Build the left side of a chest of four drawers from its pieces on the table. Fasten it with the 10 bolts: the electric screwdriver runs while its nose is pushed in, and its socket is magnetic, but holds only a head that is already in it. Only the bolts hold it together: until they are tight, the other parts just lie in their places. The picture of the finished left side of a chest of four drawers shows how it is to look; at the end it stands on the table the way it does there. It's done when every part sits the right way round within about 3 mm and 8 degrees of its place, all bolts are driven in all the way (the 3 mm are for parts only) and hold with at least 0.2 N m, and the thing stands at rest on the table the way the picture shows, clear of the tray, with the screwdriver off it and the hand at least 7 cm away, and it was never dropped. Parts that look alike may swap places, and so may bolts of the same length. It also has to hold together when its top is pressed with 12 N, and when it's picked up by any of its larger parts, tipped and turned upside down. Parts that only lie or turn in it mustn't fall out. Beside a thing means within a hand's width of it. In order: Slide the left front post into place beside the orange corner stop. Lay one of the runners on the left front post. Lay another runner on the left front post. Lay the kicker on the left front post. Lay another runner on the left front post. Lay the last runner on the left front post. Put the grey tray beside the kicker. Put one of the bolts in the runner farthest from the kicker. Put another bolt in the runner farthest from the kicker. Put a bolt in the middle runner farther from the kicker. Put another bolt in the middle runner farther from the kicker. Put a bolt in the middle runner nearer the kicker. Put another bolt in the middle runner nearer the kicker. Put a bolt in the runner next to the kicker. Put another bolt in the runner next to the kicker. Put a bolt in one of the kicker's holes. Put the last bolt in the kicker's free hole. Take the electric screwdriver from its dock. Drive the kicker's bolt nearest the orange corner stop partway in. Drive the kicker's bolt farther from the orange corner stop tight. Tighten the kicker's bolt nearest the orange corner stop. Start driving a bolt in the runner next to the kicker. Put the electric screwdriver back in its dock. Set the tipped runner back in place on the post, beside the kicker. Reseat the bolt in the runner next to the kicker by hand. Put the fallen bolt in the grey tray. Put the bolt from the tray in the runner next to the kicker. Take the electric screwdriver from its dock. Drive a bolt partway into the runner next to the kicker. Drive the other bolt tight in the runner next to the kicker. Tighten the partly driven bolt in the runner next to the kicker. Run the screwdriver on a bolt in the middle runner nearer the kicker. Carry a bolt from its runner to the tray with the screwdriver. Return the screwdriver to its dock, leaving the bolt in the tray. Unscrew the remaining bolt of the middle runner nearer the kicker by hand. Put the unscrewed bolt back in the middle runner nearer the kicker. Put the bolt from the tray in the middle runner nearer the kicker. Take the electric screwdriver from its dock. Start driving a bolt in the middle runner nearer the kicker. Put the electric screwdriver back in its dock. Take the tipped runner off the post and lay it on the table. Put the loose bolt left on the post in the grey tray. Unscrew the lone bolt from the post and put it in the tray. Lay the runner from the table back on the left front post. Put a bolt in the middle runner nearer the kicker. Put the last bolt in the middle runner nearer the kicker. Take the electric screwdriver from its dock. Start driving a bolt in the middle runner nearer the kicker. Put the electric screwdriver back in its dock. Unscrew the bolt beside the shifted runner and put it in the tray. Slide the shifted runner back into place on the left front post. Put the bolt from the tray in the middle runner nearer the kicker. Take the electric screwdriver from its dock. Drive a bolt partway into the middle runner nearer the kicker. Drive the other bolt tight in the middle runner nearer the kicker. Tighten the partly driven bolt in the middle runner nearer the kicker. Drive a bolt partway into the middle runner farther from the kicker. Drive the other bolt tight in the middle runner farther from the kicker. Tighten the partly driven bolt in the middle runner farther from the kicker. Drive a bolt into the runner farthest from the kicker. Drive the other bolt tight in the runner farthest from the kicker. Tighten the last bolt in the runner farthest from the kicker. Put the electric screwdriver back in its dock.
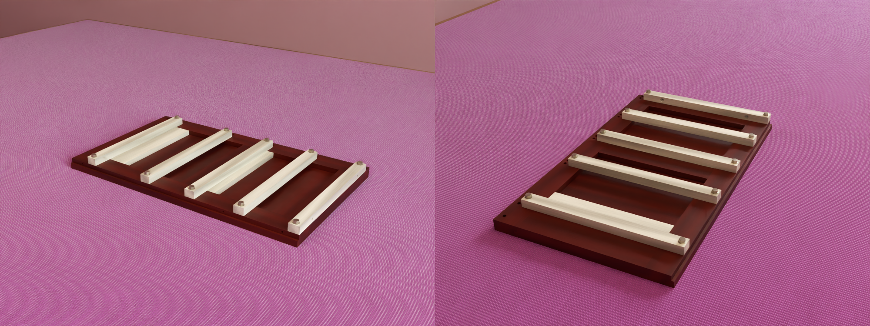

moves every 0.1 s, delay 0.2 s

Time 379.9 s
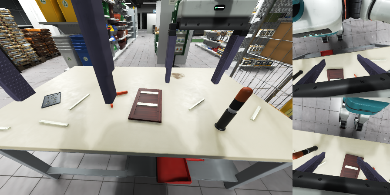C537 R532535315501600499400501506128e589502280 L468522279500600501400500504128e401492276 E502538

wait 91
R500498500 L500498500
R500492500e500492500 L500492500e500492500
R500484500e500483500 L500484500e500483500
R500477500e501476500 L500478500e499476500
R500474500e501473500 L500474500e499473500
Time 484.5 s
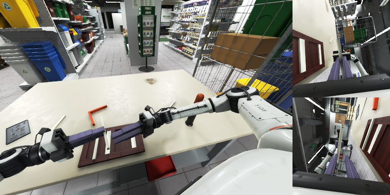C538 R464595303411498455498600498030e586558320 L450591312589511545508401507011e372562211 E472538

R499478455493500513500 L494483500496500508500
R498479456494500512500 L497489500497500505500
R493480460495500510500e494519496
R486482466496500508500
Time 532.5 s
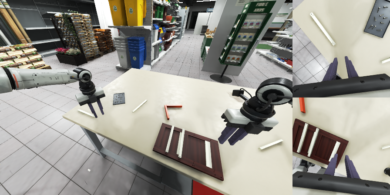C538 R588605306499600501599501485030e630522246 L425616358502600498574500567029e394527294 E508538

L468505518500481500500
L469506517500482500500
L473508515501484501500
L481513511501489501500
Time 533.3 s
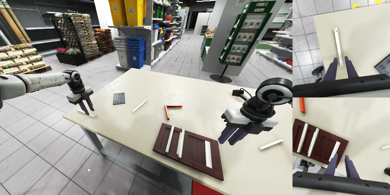C538 R588605306499600501599501485030e630522246 L403624369502600499539500592029e397535298 E508538

L500502500
L500500500
hold
hold
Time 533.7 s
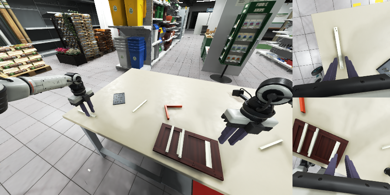C538 R588605306499600501599501485030e630522246 L403626369502600499538500592029e398538298 E508538

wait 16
L500502499
L500506497500499501500
L500508497
L500509499
L499507500
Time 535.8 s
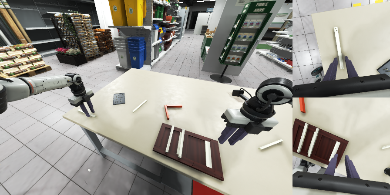C538 R588605306499600501599501485030e630522246 L403627369501600499538500593029e398538298 E508538

L500503500
hold
L500501500500500500470
hold
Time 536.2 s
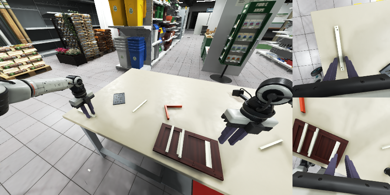C538 R588605306499600501599501485030e630522246 L403630369501600499537500593029e398539298 E508538

hold
hold
hold
hold
hold
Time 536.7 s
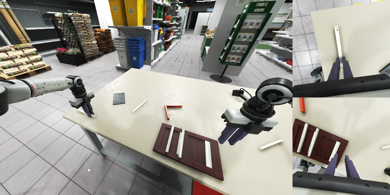C538 R588605306499600501599501485030e630522246 L403630369501600499537500593012e398539298 E508538

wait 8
R499500500500500501504 L500499499
R498500501500500503500 L501491499
R496500501501500506500 L503481499500501499500
R493500502502500509500 L510474497500503497500
R491499503502500512500 L519473492500505494500
R489499503502500515500 L531478488500508490500
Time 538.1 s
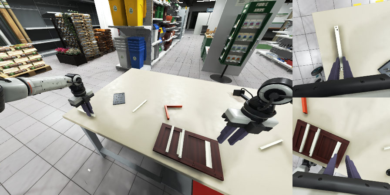C538 R587605306495600501599505485034e631523245 L404626368501600499538500593011e397537297 E508538

R489499503502500516500 L539484484499510487500e489492490
R489499503502500515500 L543488482499511486500
R489498503502500515500 L545489481500512485500
R489498503502500516500 L545490480501512485500
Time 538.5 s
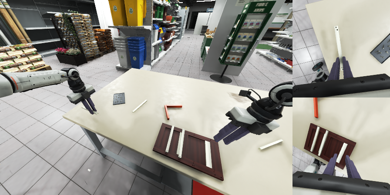C538 R583604307474597504595526485034e634527240 L416617363514599498548495588011e392532293 E508538

R489498503503500516500 L544489480501511485500
R489498503503500515500 L543489481502511485500
R489497503502500515500 L543490481502511485500
R489497504502500516500 L544490481503510485500
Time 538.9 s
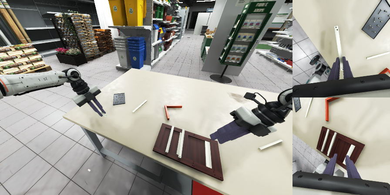C538 R578604309453588508587548487034e636532235 L435613355535594495560482578011e387533289 E508538

R490497503502500516500 L544490481503510484500
R490496503502500515500 L544489481504510484500e496505496
R490496503502500515500 L543490481505509484500
R490497503502500515500 L542492480505509485500
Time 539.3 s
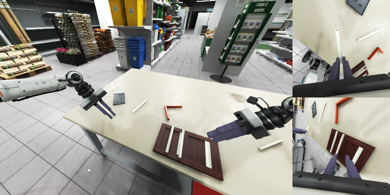C538 R573603310433574510573567489034e636536234 L454609347554584492566464567011e385536287 E508538

R490497503503500515500 L542493480505509485500
R491496503503500516500 L543492481506508484500
R491496503502501516500 L543491481507507484500
R491495503502500515500 L542492481507507484500
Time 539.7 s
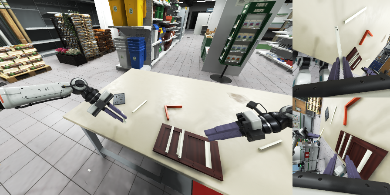C538 R569601311419557512556582492034e636540234 L473606339570571489564445554011e384540286 E508538

R491495503502500515500 L542492481507507484500
R491495503502500516500 L542493481508506484500
R492495502502500516500 L542493481508505485500
R492495503503500515500 L541494481508505485500e509521506
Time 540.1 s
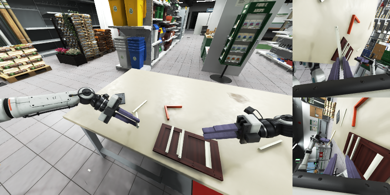C538 R565599313408536514535593494034e636544236 L492603331584554488554426541011e385547287 E508538

R492496503502501514500e496512510 L541494481509504484500
R491496503502501513500 L541494481509504484500
R489496503502500511500 L541494481509503484500
R486499502501500508500 L540496482509502484500
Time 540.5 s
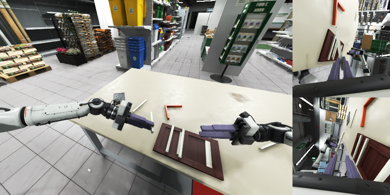C537 R561596309402513514513599497034e634550236 L510599317593535487537411527011e389555283 E508538

R484498502500500505500 L540496482509502484500
R483499502 L537496482509502485500
R482499503500500501500 L533496484508501487500
R485500503 L524497488506501491500
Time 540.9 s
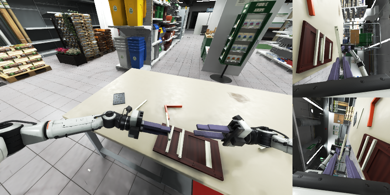C538 R556595315401500515500600499034e632554244 L528597315598514486516402513011e398572289 E508538

R488500501 L515498493504501494500
L507499497
R498500500 L502500499
hold
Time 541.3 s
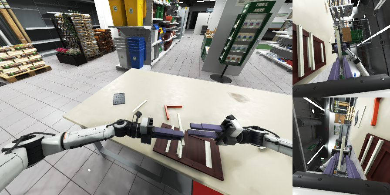C538 R549595316401499515499600499034e631555246 L539596309599500484501400503011e406584287 E508538

hold
hold
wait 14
R498500501
R492500502
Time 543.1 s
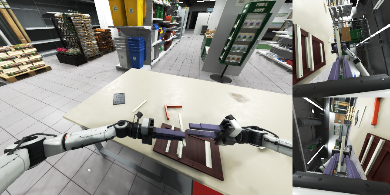C538 R549595316401500515499600499034e631555246 L540596309599500484500400503011e407584287 E508538

R485500502
R483499502500501499500
R485499503
R492500502
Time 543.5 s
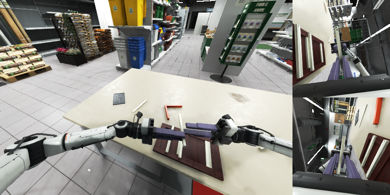C538 R544595317401500515500600499034e631555247 L540596309599500484500400503011e407584287 E508538

hold
R500500500
R500499500500500499466
hold
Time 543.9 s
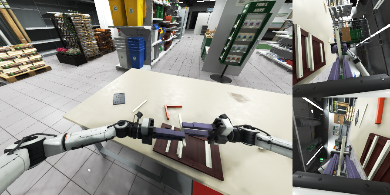C538 R541595318401500516500600499034e630555247 L540596309599500484500400503011e407584287 E508538

hold
hold
hold
hold
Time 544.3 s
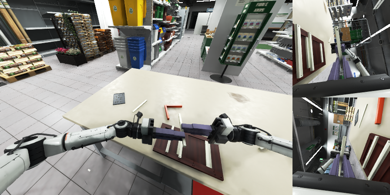C538 R541595318401501516501600499012e630555247 L540596309599500484500400503011e407584287 E508538

L500500500500500500518
hold
hold
hold
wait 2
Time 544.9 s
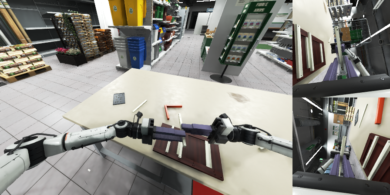C538 R541595318401501516501600499012e630555247 L540596309599500484500400503029e407584287 E508538

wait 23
R500498500500500499500e501494501 L495500501
R499493501499500496500 L486500502
R498485503499500493500 L478498499500500498500
R497478504499500489500 L476494491500500495500
R497475504498499487500 L482488479499500492500
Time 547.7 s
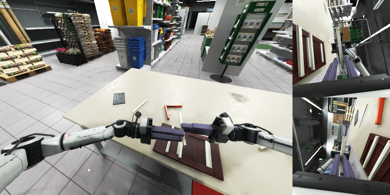C538 R541593318401504516504600499012e631552247 L537596310599500484501400503029e404584286 E508538

R497475504498499486500 L495480464498500487500
R497478504498499489500 L505476456498500484500
R498484503499500492500 L509474454497500484500
R499491502 L515476462498500487500
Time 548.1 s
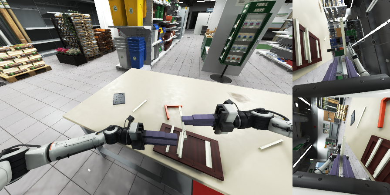C538 R540583320404522515522598496012e633542246 L530591301598488485488401504029e398588276 E508538

R500496501500500499500 L526481477499500492500
L536485489
L540486494
L541487494
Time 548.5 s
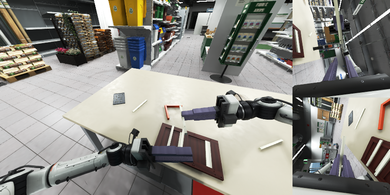C538 R539578321406529515529596495012e633537246 L538581285594470486470405507029e404599267 E508538

L541488494
L536490495
L526492496
L515495498
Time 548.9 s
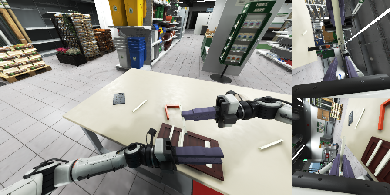C538 R539578321406529515529596495012e633537246 L555575282594469485469405507029e420602274 E508538

L507498499
hold
hold
hold
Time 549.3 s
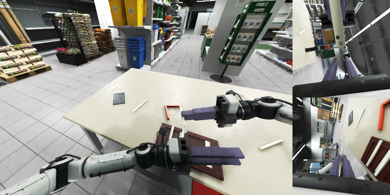C538 R539578321406529515529596495012e633538246 L563573281594469485470405507029e427602277 E508538

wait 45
R500500500500500499500 L499500500
R500499500500498498500 L493502501
R499498500500495496500 L484505503
R498495500500491493500 L474508506499500499500
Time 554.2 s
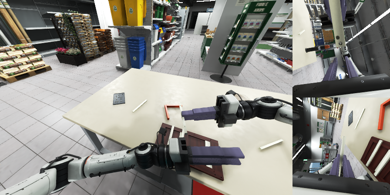C538 R539578321406530515529595495012e633537246 L563573281594469485470405507029e427602277 E508538

R499493499501488490500 L466509507497501499500
R500493499501485489500 L466508510495501499500
R500493500501484489500e482481527 L470504512492501499500
R500492500500485490500 L477500516488501499500
